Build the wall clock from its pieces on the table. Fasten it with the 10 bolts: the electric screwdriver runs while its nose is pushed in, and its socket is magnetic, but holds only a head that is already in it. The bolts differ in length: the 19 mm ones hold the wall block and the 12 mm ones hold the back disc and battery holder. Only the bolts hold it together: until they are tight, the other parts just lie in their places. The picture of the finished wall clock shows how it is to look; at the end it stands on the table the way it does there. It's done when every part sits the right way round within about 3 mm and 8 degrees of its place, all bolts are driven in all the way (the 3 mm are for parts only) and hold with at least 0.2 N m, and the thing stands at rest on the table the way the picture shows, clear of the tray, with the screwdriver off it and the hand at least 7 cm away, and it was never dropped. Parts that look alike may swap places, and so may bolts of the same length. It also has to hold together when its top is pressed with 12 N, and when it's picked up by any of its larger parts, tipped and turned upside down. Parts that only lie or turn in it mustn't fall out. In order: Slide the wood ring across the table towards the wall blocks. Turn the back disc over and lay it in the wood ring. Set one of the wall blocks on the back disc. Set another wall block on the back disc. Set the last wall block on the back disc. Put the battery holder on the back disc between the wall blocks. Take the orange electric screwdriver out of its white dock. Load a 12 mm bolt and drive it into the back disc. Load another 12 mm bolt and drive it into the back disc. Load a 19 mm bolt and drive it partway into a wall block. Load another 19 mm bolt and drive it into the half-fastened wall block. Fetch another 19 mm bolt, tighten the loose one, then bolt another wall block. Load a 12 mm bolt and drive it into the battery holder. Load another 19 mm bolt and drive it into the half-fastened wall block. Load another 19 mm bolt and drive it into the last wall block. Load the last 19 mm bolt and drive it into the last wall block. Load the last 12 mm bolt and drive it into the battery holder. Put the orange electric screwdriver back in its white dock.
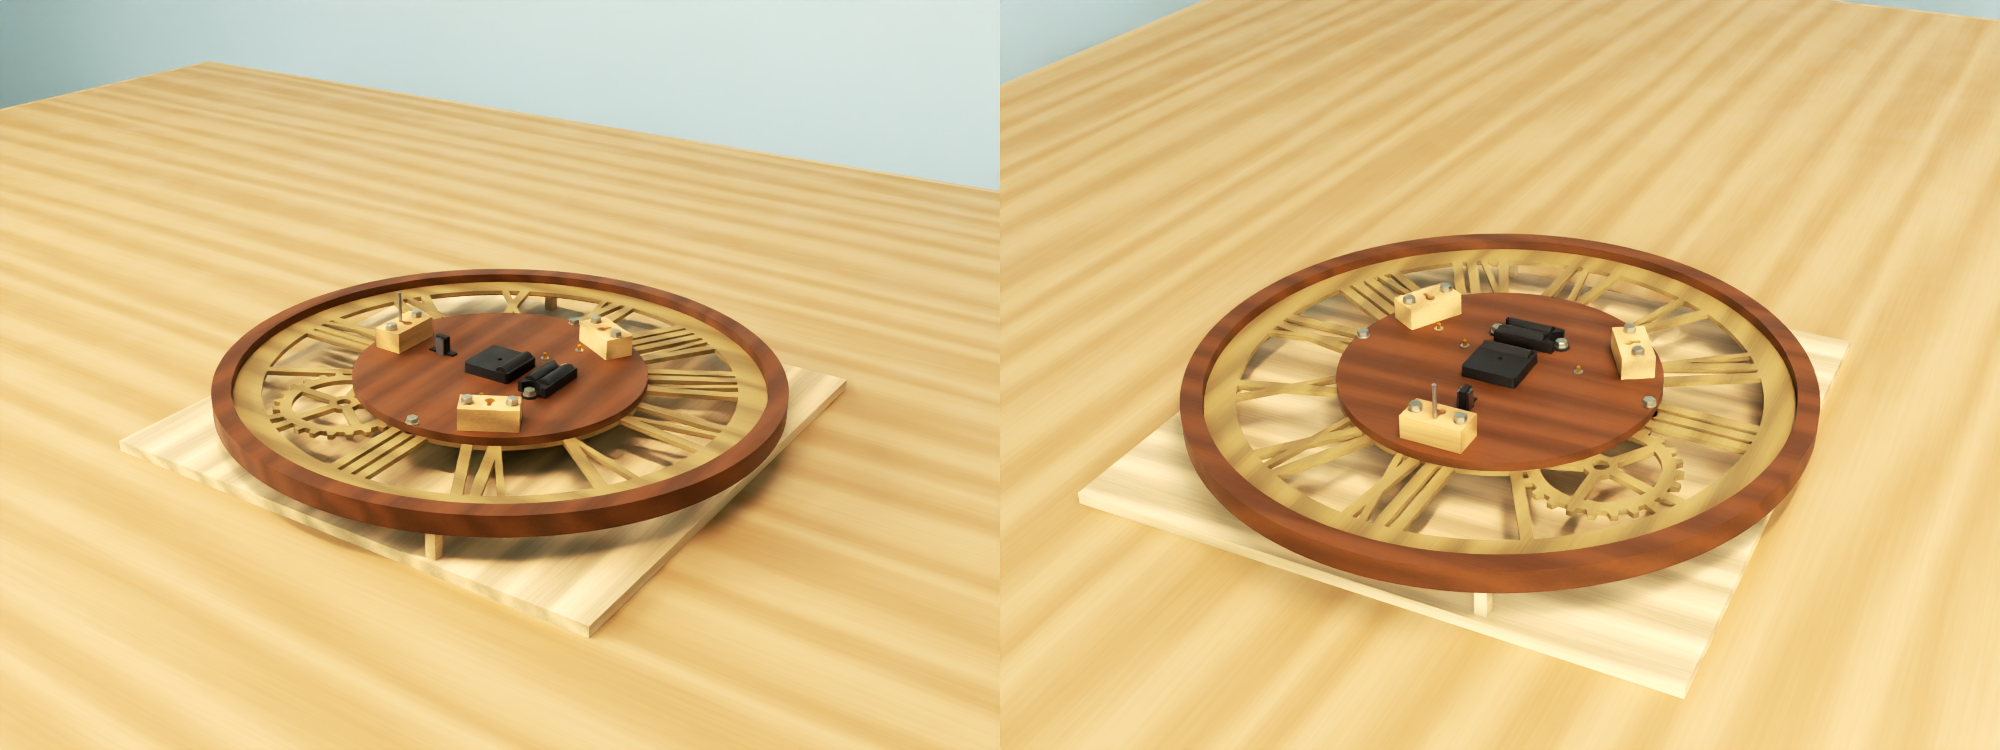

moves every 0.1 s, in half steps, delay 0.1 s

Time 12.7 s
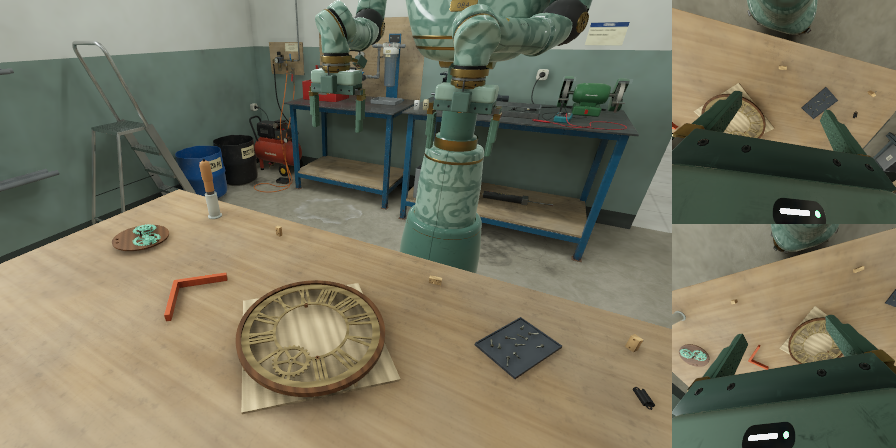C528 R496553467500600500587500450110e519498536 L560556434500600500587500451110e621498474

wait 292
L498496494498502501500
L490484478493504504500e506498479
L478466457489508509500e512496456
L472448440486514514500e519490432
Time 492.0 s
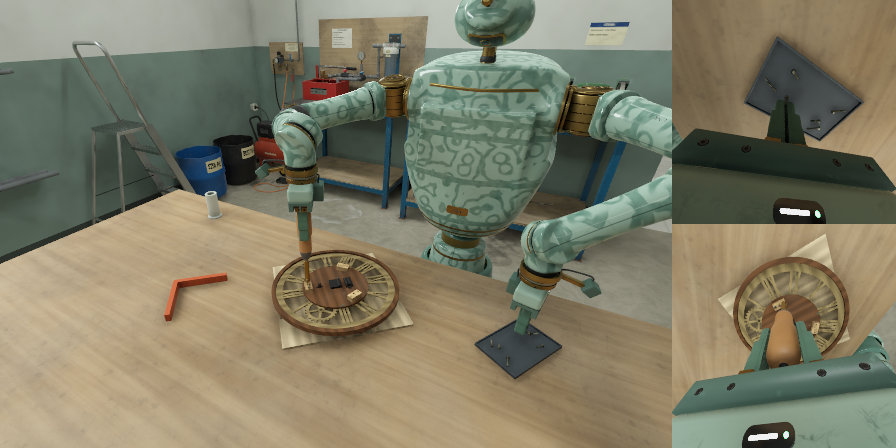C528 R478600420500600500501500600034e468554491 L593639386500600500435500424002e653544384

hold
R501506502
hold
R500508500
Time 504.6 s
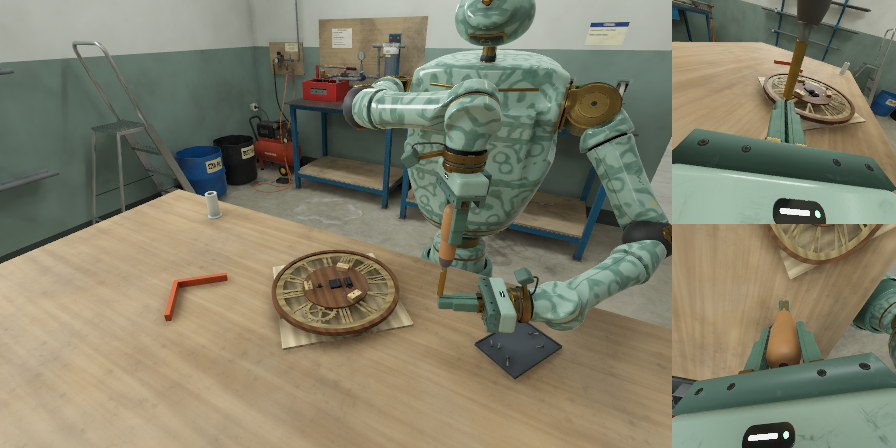C528 R548583387500600500500500600034e511536449 L548620387402509516516500599002e663600412

R503500498500590500500 L501494502499500503500
R503500498500592500500
R504500502498592501500
R503500501498592501500
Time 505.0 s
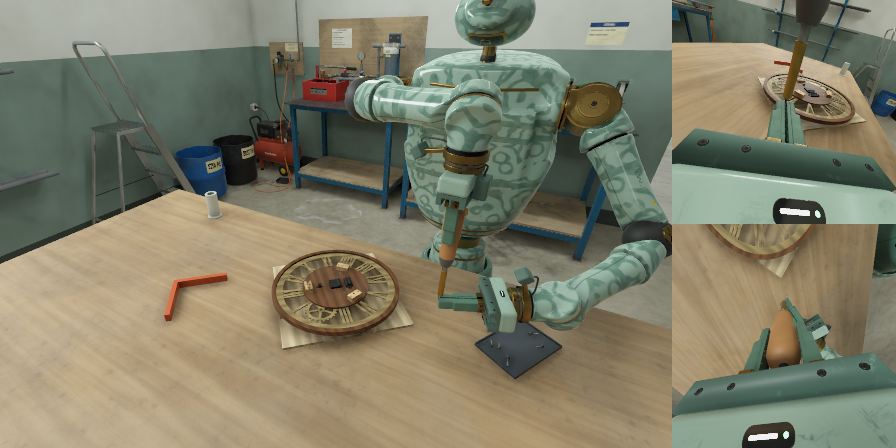C528 R548583387500600501560499580034e513532449 L548620387402508516516500599001e664600412

R499500503499592498500
R498500501499592498500 L498496501
R499500503499592498500
R501500502500592500500
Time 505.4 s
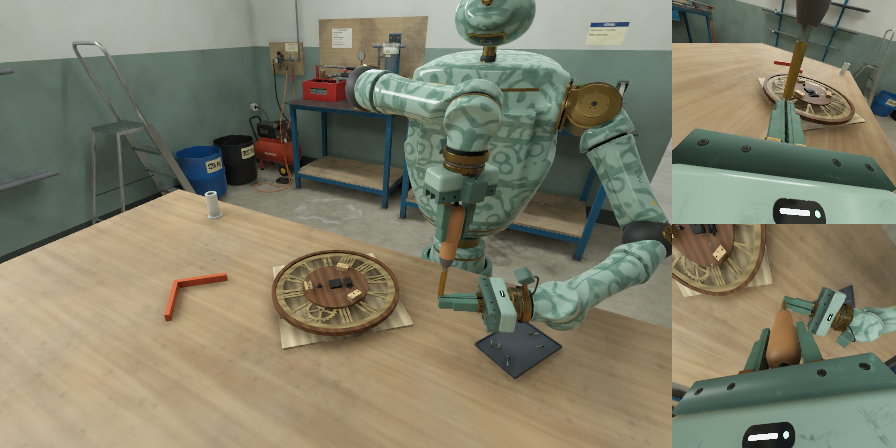C528 R547583387500600500599500514034e513525450 L547620387402508516516500599002e663600412

R501500502500592500500
R501500502500564500500
R499500506499492498500
R501500504499432498500
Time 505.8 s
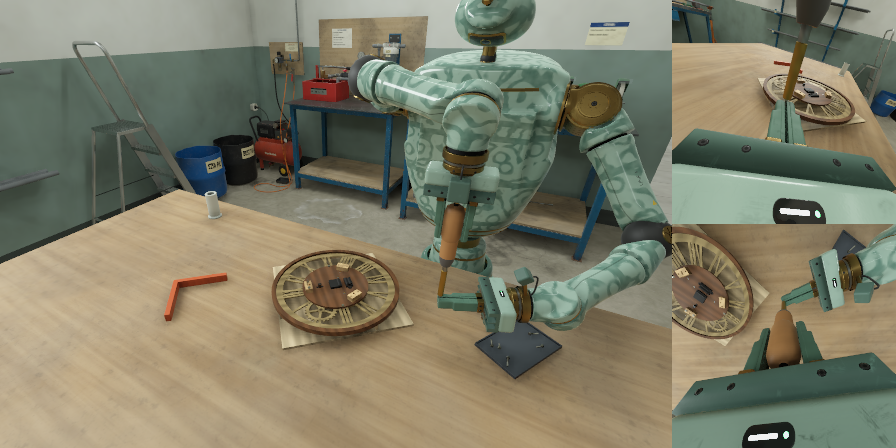C528 R547583387499600500593501464034e513523451 L547620387402508516516500599001e663600412

R501500502502410499500
R500500500502406499500
R502500503500404500500
R501500504500404500500e493522497
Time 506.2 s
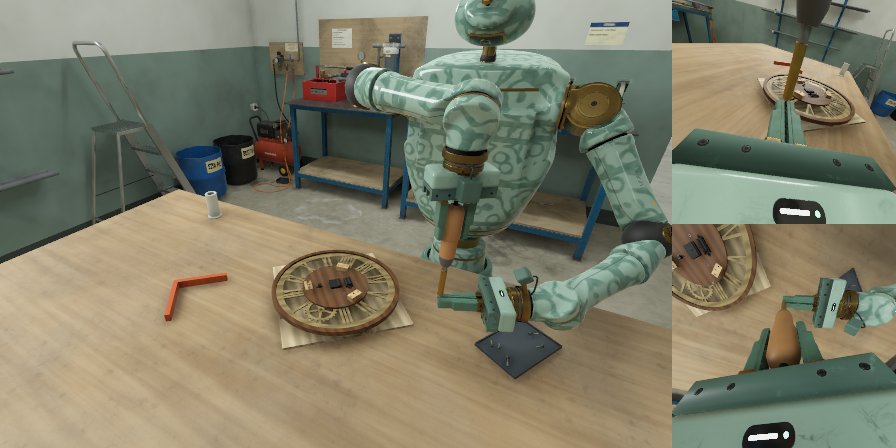C528 R548583387500600500598500519034e512527450 L547620387402508516516500599002e663600412

R498500501502406499500
R498498501502408499500
R500498500500408500500
R501498502500408500500
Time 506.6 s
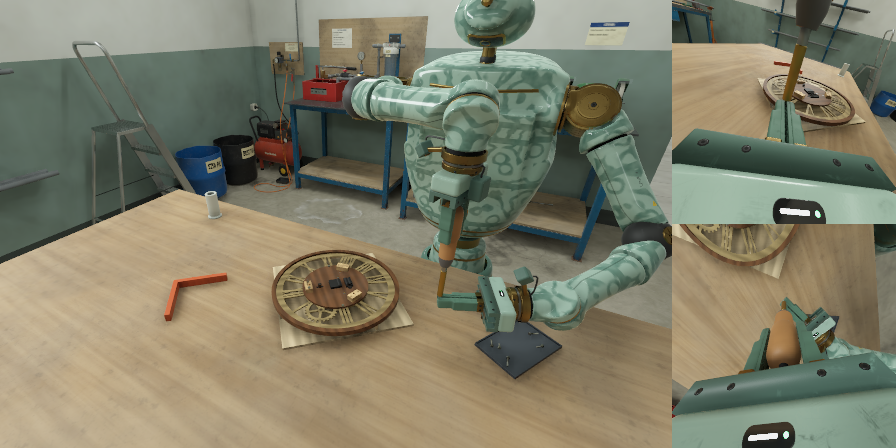C528 R547583387500600500562500579034e511532450 L547620387402508516516500599002e664600412

R501498502500408500500
R501498502500422500500
R501498502500458500500
hold
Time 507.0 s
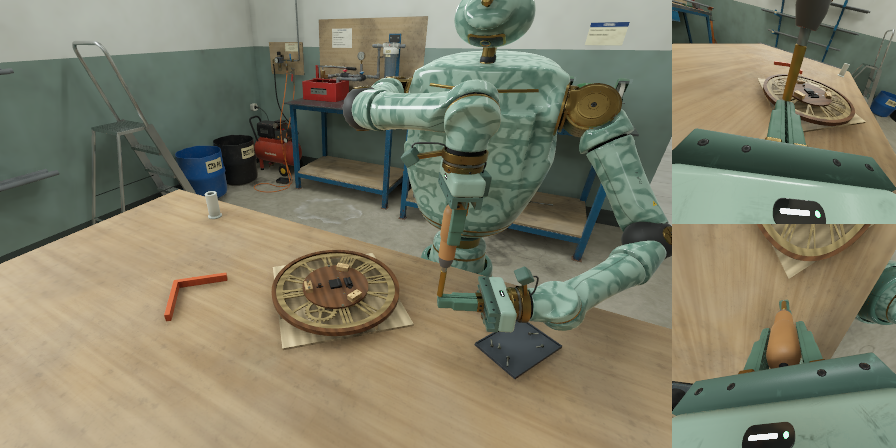C528 R548583387500600501497499600034e512538449 L547620387402508516516500599002e664600412

hold
hold
hold
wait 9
L501498502500500500515
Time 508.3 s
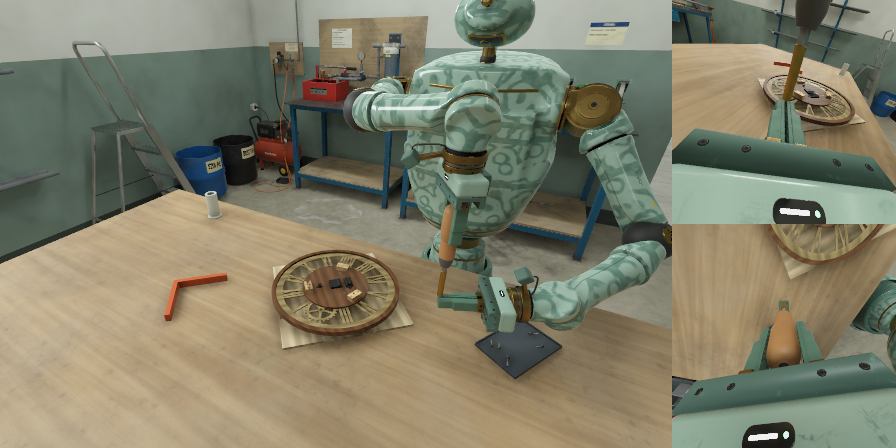C528 R548583387500600501496499600034e512538449 L547620387402508516516500599002e664600412

L501498502500500500506
R501496502
R500488500
R500480500
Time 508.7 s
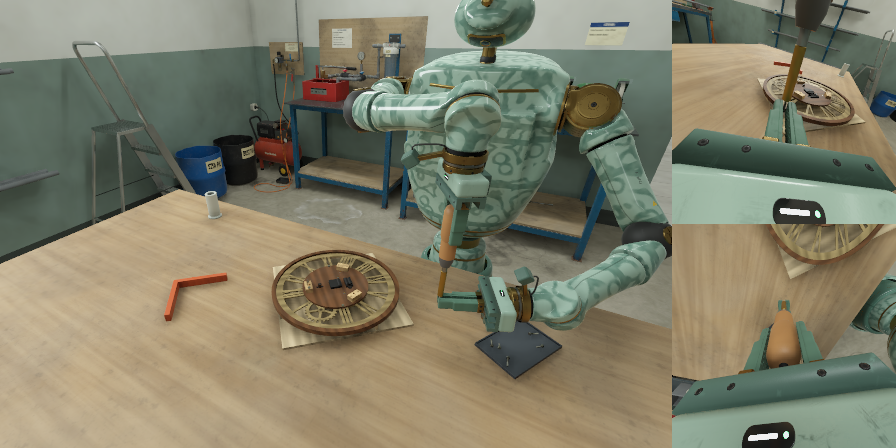C528 R548582387500600501496499600034e512537449 L547620387402508516516500599006e664600412

R499472503
R499470503
R500474500
R500482500
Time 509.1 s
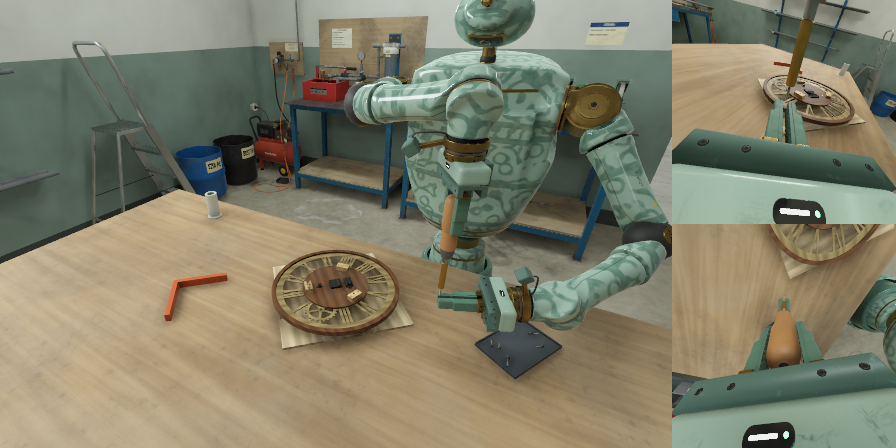C528 R548577387500600501496499600034e512534449 L548620387402508516516500599006e664600412

R501490502
R501494502
hold
hold
hold
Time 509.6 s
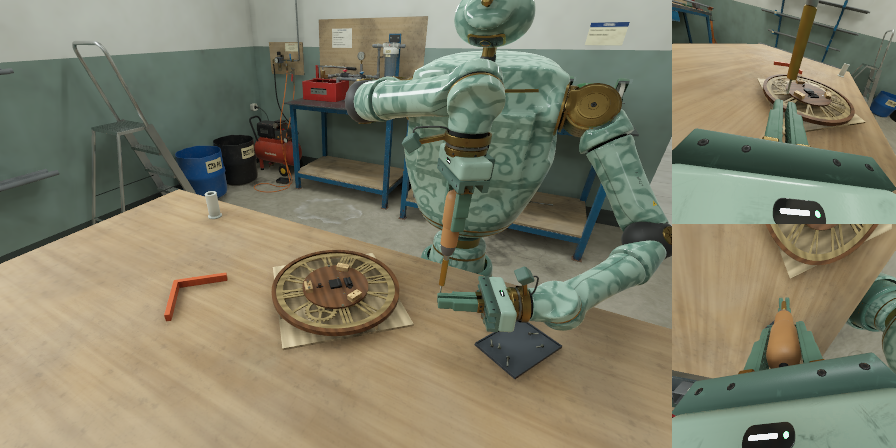C528 R548576387500600501496499600034e513533449 L548620387402508516516500599006e664600412

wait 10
R498496504 L503500501500500500506
R494494506 L510498501502500499500
R484494516 L519498499510500493500
R470498530 L525500498518498488500
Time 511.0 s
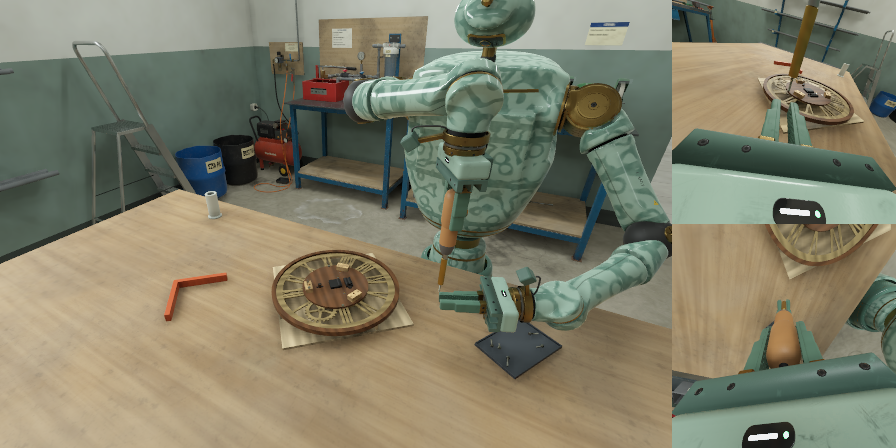C528 R547576388500600501496500600034e512533449 L549620387402509516516499599012e664600412

R455504544 L528502496527496479500
R440510557 L528504496537492473500
R434514563 L528508496545490467500
R435518568 L527510497549488465500
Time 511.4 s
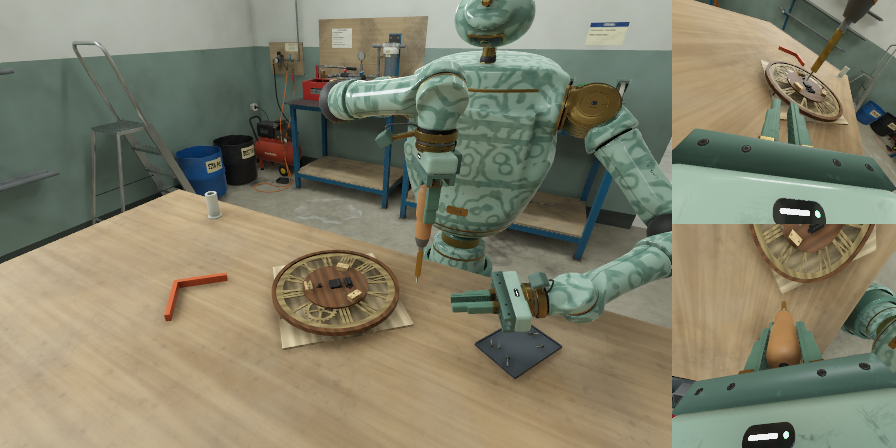C528 R534578399500600500496500600034e494535459 L556621386404524515507468595012e672589406

R435520568 L527510497549484465500
R435520568 L527508497547480466500e511428462
R433520569 L527508497547478466500
R433520573 L528508496546476464500
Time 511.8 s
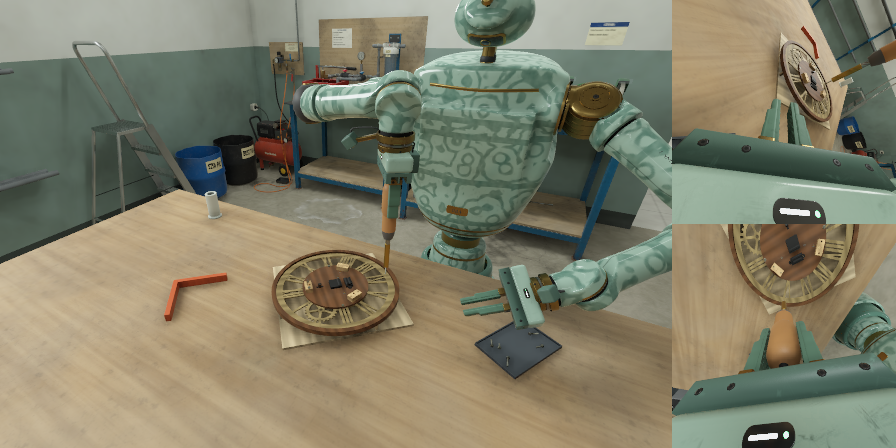C528 R522582412500600500496500600034e482538469 L561623385409540514486441580012e675579400

R433520573 L528510496544474466500
R434520570 L528508496543472467500
R436518567 L528510498542470465500
R440518562 L527510497542466465500
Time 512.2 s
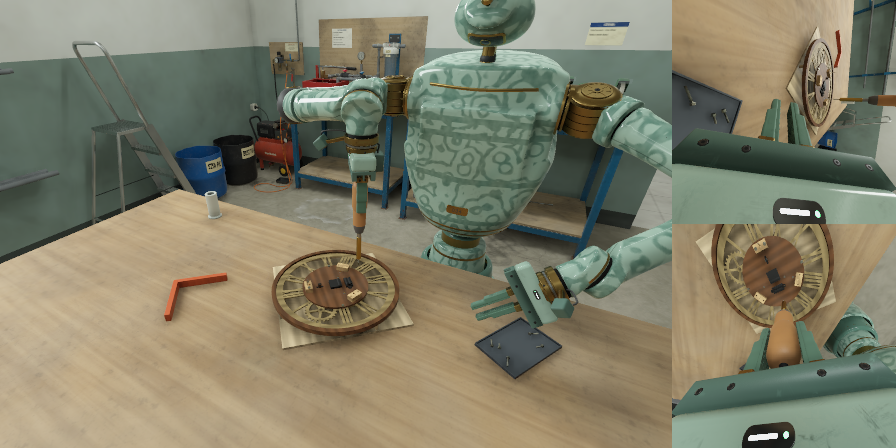C528 R507587427500600500496500600034e470542486 L567625384419557513456426551012e674564393

R450518550 L528510496539464464500
R464518536 L528508496537462466500
R480516521 L530506494535460467500
R492512510 L528508496533458466500e479458490
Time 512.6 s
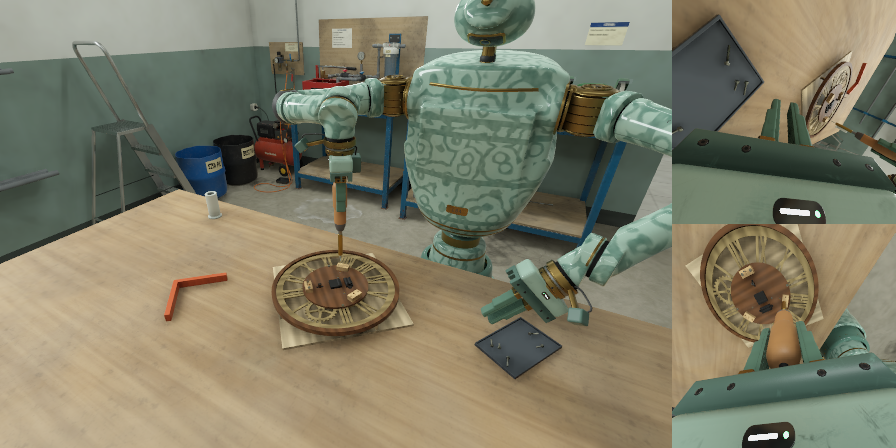C528 R498592436500600500496500600034e464545499 L573627383432572511429431514012e670549389

R499506503 L528508496531458467500e489482495
L528510496529456468500e497498499
L528508496527452468500
L528508496522450468500
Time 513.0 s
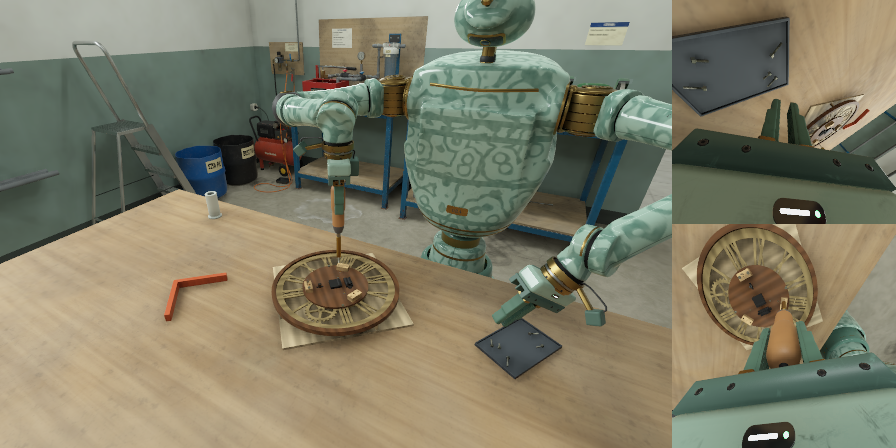C528 R497593437500600500496500600034e464546501 L580629382450586508417454469012e667543387

L529508497521450469500e489496495
L529508497518450469500
L531506496516448470500e488498496
L528502496514446471500
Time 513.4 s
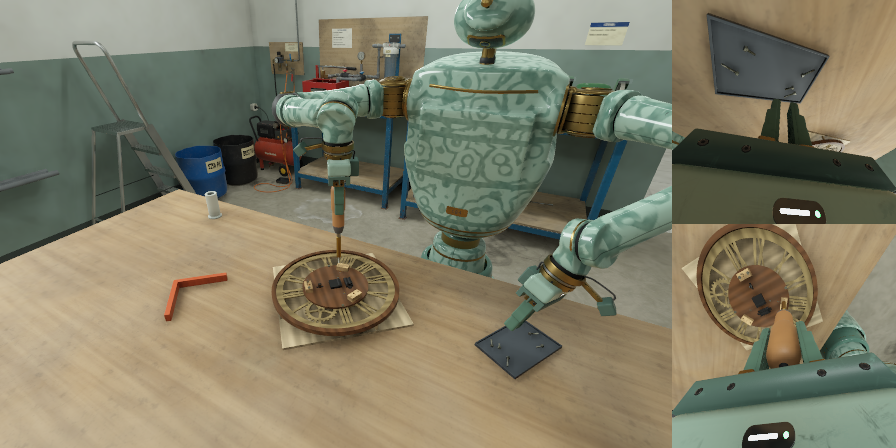C528 R497593437500600501496499600034e464547501 L585630381465594505425476438012e666542387

L529504497510446472500
L529506497507446471500
L528506496506448472500
L527506497502450474500e482508498
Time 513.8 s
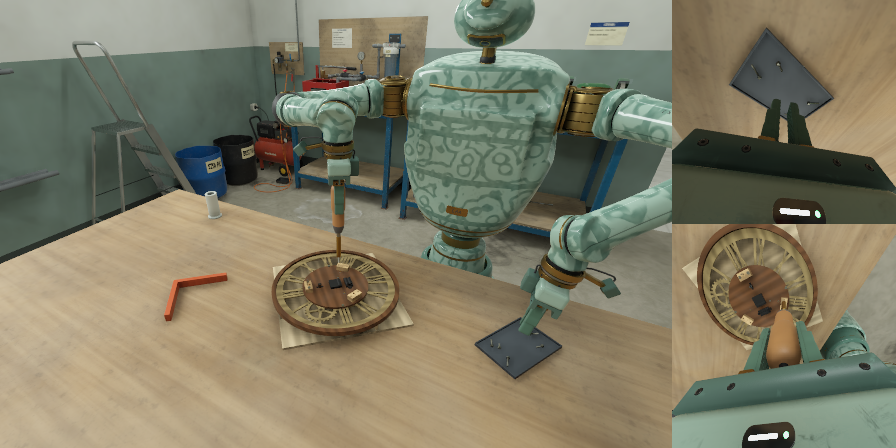C528 R497593437500600501496499600034e464547501 L591632380484599502454495411012e662541386

L522510497500456478500
L518516498499466484500
L512516499499478488500e491518497
L504512499
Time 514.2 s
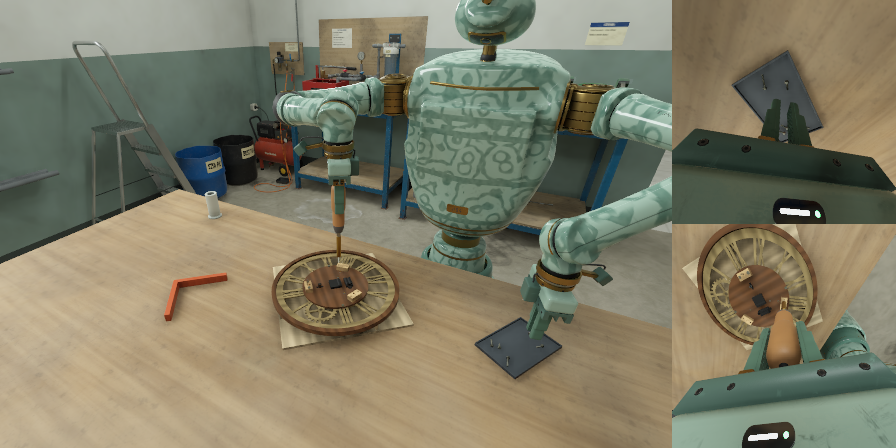C528 R497593437500600500496500600034e464546501 L595635380499600500483500401012e658544385

L503506501499496498500
L501500502
hold
hold
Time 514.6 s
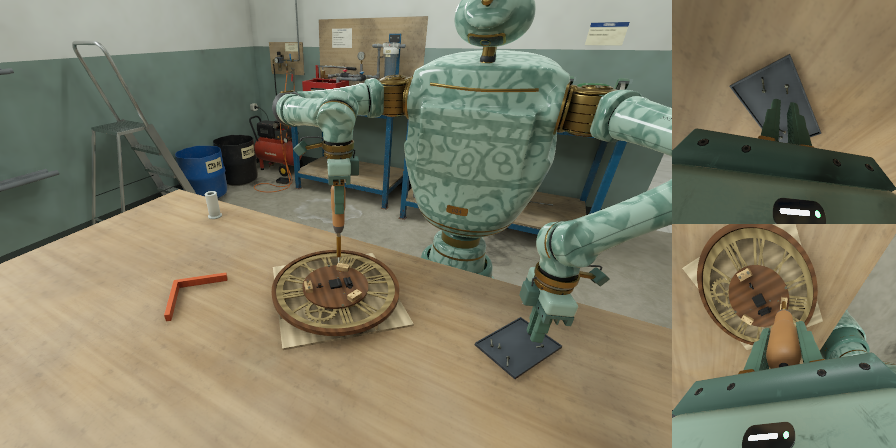C528 R497593437500600500496500600034e464546501 L596636380500600500485500401012e658545385

hold
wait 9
R499500503
R499502503
R499504503
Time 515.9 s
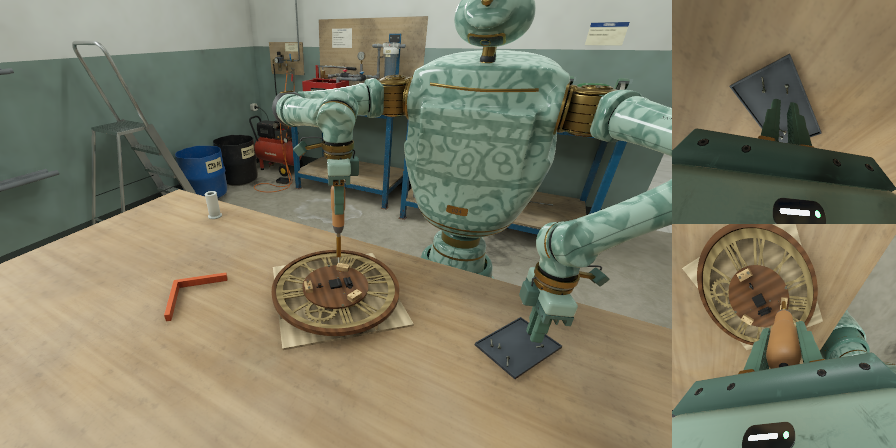C528 R497594437500600500496500600034e464546501 L596636380500600500485500401012e658545385

R502504503
R502504503
R501504502
R500504500
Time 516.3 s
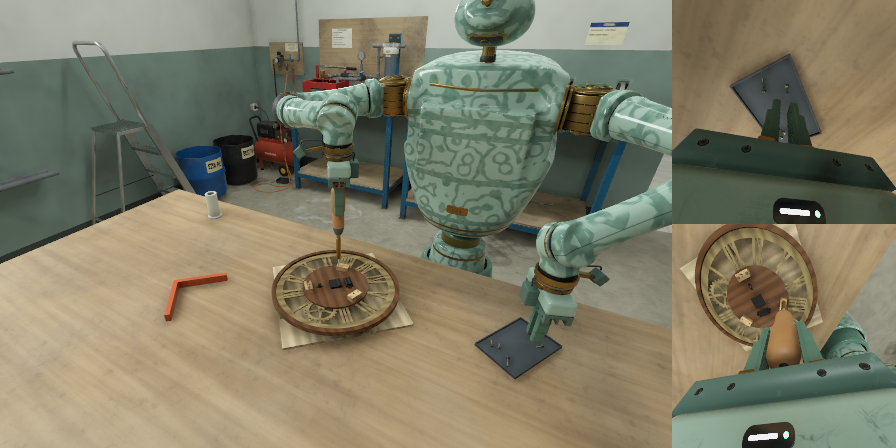C528 R497595437500600500496500600034e464547501 L595636380500600500485500401012e658545385

R500504500
R501504502
R501502502
hold
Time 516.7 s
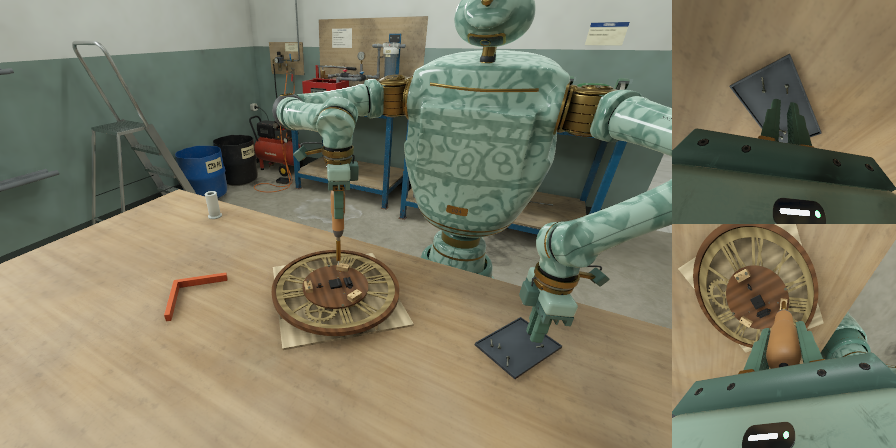C528 R497597437500600500496500600034e464548501 L595636380500600500485500401012e658545385

hold
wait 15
R501500502
R501506502
R501508502
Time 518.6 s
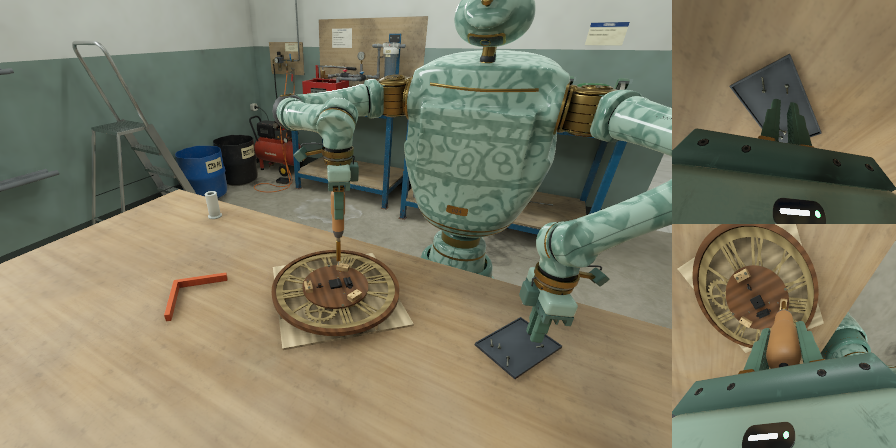C528 R497597437500600500496500600034e464549501 L595636380500600500485500401012e658545385

R500506500
R500502500
hold
hold
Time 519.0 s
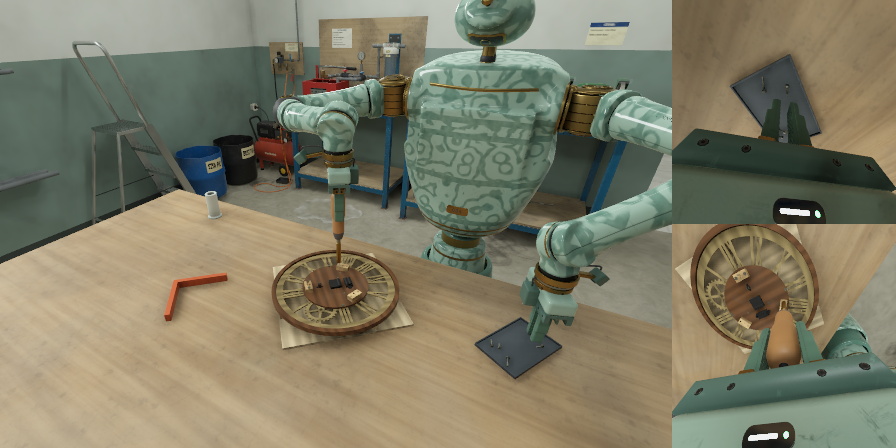C528 R497598437500600501496499600034e464549501 L596636380500600500485500401012e658545385

hold
hold
R500504500
R500506500
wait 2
R501506502
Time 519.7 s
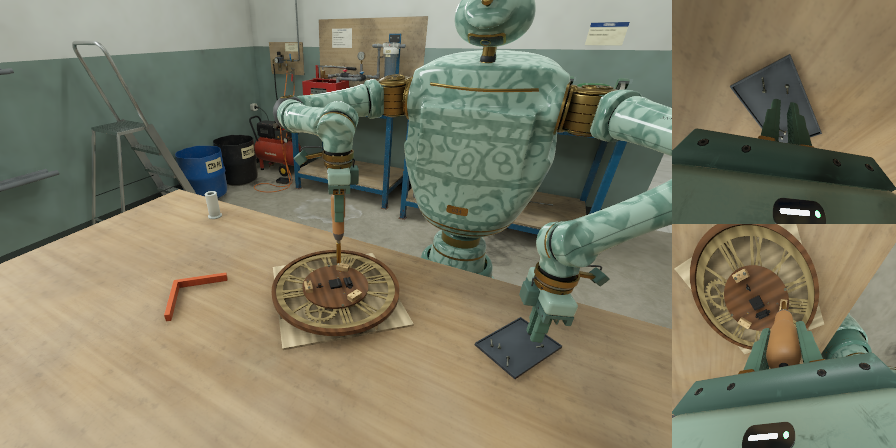C528 R497599437500600501496499600034e464550501 L596636380500600500485500401012e658545385

hold
hold
hold
R500506500
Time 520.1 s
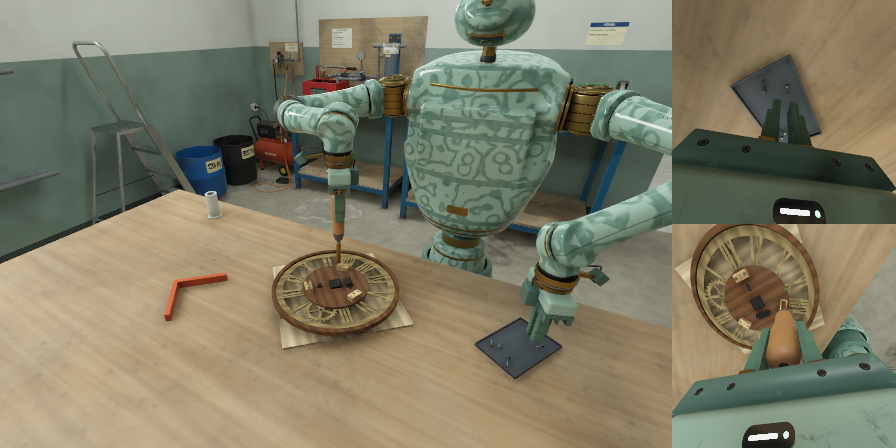C528 R497599437500600500496500600034e464550501 L596636380500600500485500401012e658545385

hold
R501506502
R499506503
hold
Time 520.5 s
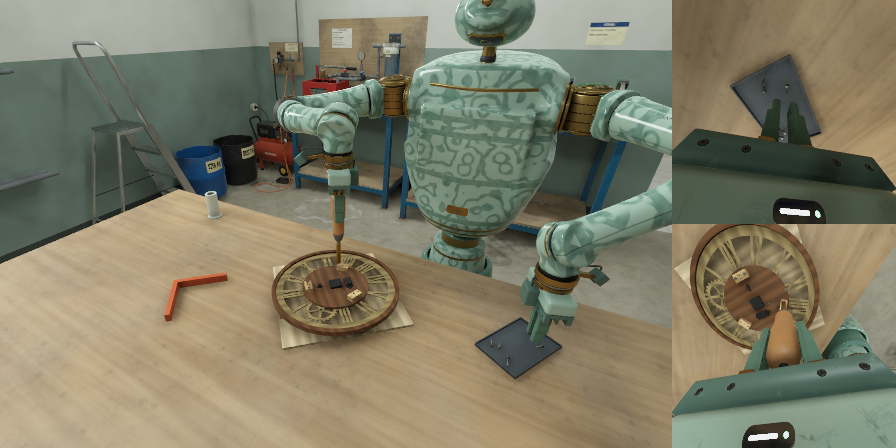C528 R497599437500600501496499600034e464550501 L596636380500600500485500401012e658545385

hold
R500508500
hold
R501506502
